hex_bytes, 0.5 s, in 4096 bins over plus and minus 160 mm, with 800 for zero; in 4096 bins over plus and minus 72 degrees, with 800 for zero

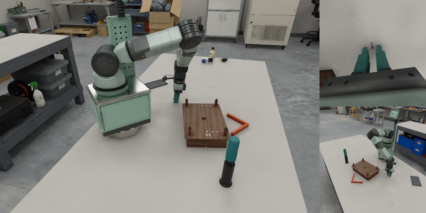R 89 677 1185, -11 99 0, 0 0 100, 20. Camera 697, -1 52 85, 100 2 0

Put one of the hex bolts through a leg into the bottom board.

81A80979F80FB287FDC98
